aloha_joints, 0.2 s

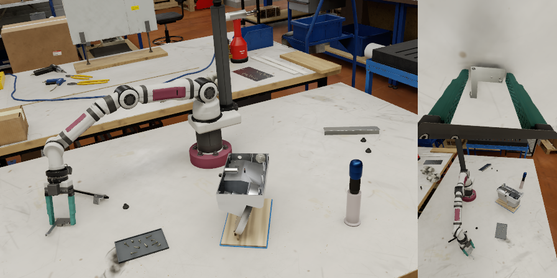R joints 81 73 43 1 62 -77, 155 -589 16, 27 -16 -95, 50 87 0, 63. Camera 1382 -471 818, -85 29 -45, 37 92 -10
[1.410, 1.281, 0.758, 0.016, 1.077, -1.340, 0.79]

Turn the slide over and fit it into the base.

[1.411, 1.266, 0.775, 0.018, 1.076, -1.342, 0.79]
